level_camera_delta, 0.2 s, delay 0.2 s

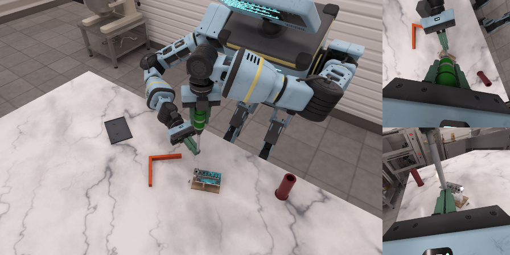R 24 699 568, 56 17 -81, -82 -1 -57, 2. L 31 532 560, -1 100 1, 99 0 11, 35. Base. Camera 798, 1 71 70, 100 -1 0

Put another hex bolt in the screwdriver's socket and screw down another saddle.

R501498500500500500499 L501500499500542500465
